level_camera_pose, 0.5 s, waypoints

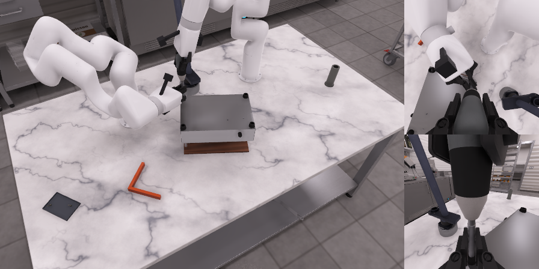R -87 832 978, 57 17 80, 82 0 -58, 10. L -80 707 989, -27 96 -11, -36 0 93, 36. Camera 1049, 0 75 66, 100 0 0
R478708495557517580582500442010 L480677497473596489464500593036

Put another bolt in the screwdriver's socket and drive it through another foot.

R479708494550518585586500450000 L480677497473596490464500593026
